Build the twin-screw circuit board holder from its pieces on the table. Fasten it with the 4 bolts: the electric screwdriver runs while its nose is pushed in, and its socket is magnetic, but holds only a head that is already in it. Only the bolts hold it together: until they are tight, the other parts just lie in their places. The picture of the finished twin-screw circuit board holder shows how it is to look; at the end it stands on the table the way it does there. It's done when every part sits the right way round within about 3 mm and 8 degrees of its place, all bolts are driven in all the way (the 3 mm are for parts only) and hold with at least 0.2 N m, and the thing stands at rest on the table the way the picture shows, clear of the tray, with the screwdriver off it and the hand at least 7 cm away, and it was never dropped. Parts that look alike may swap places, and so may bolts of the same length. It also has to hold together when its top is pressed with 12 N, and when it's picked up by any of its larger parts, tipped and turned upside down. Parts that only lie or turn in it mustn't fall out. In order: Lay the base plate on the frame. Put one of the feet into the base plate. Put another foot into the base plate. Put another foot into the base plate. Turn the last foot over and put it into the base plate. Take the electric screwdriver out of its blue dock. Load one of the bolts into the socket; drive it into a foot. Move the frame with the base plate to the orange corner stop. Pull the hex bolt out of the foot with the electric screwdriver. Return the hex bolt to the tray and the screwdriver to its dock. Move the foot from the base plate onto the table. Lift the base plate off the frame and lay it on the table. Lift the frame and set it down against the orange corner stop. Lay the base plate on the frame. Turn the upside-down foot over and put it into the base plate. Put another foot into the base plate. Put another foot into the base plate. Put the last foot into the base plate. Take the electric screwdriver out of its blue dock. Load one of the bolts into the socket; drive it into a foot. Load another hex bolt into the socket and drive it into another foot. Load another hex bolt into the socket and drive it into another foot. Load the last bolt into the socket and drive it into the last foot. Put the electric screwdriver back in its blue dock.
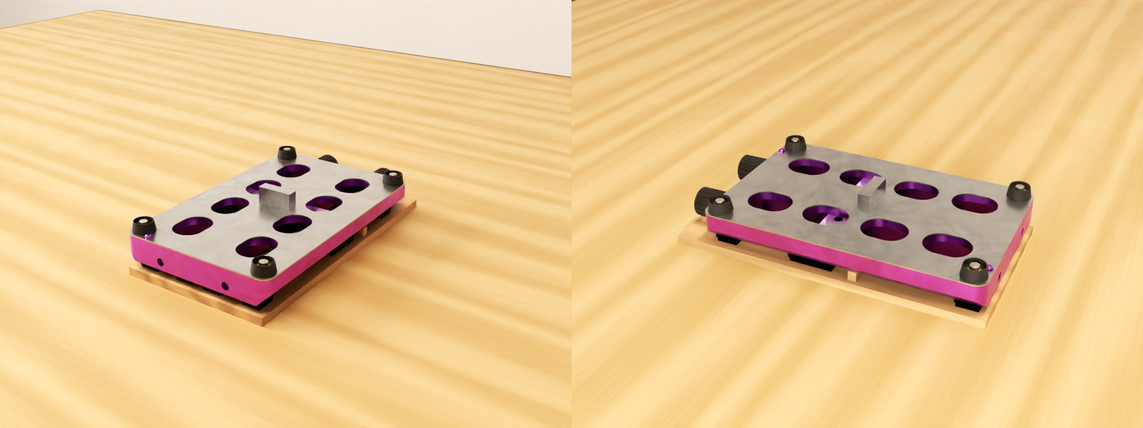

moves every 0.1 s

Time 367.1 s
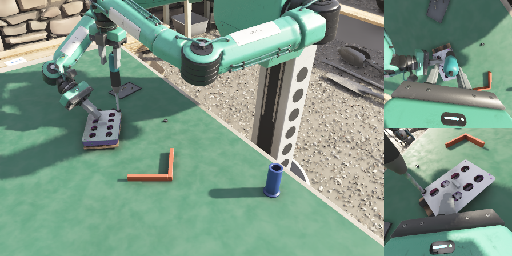C537 R419681511572560465457499410000e423610603 L432636521495600505591507458042e506603463

hold
hold
hold
hold
hold
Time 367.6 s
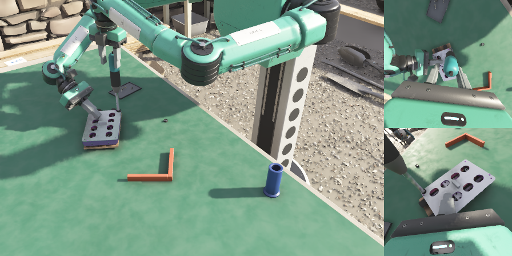C537 R419681511572560465457499410000e423609603 L433636521495600505591507458042e506603463

hold
hold
hold
hold
hold
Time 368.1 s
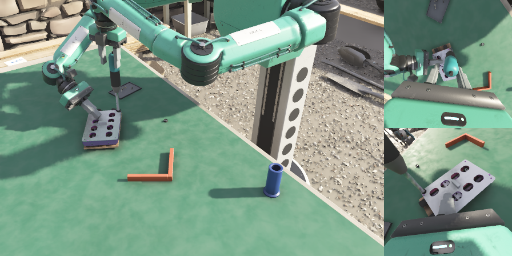C537 R419681511572560465456499410000e423610603 L432636521495600505591507458042e506603463

hold
hold
hold
hold
hold
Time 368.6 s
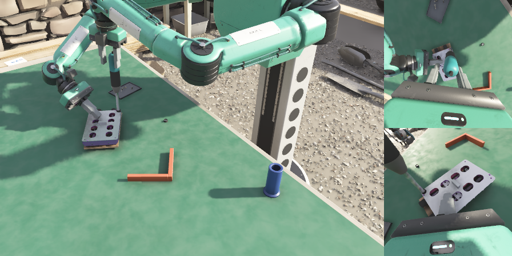C537 R419681511572560465456499410000e423610603 L433636521495600505591507458042e506603463

hold
hold
hold
hold
hold
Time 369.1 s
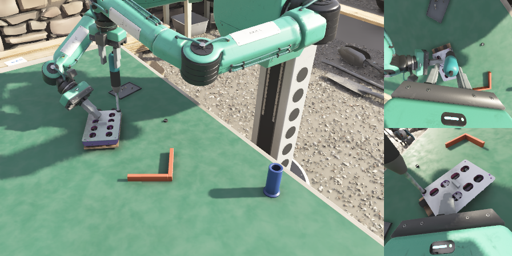C537 R419681511572560465456499410000e423610603 L432636521495600505591507458042e506603463

hold
hold
hold
hold
hold
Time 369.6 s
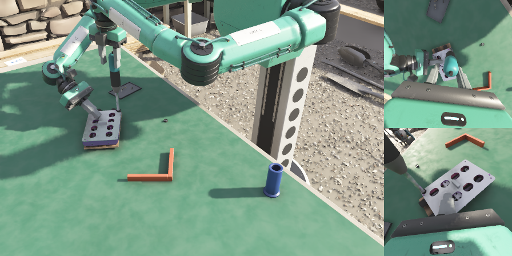C537 R419681511572560465456499410000e423610603 L433635521495600505591507458042e506603463

hold
hold
hold
hold
hold
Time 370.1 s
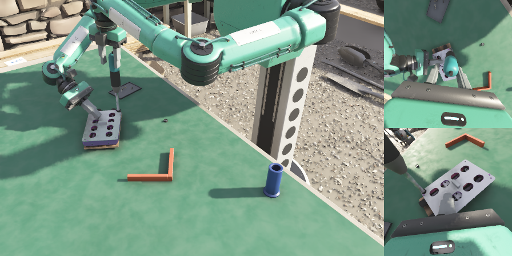C537 R419681511572560465456499410000e423610603 L432636521495600505591507458042e506603463

hold
L500500501500502500511
L501500501500506500500
L502501502499513501500
L503501502498520501500
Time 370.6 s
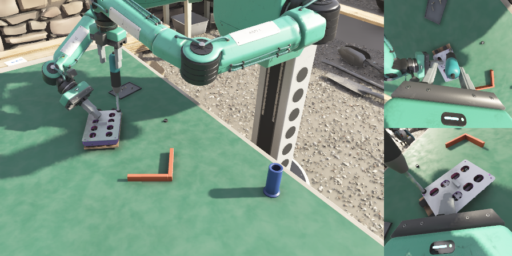C537 R419681511572560465456499410000e423610603 L433636522495600505586507450054e506603463

R503512501 L504502502498525500500
L504503503498525500500
L503504503498521500500
L502506502498516500500
L501508500499510500500
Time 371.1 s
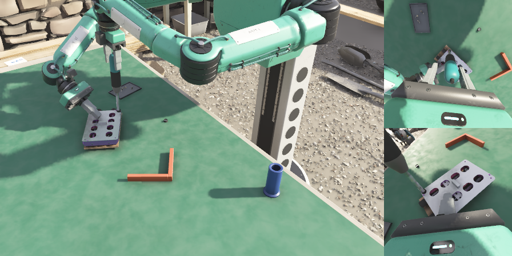C537 R419681511572560465456499410000e423610603 L434638524496600503560505420054e506603463

L500510500
L500511499500501500500
L501511499
L501508499e501501499
hold
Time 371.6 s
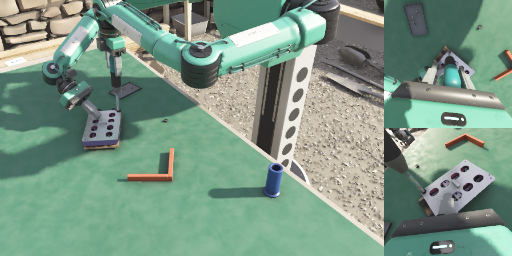C537 R419681511572560465456499410000e423609603 L434643524496600503557505418054e506605463

hold
hold
hold
hold
hold
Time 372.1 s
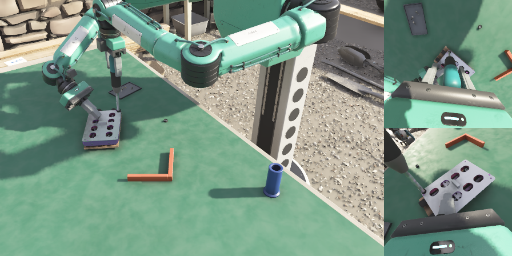C537 R419681511572560465457499410000e423609603 L434643524496600503557505418054e506605463

hold
hold
hold
hold
hold
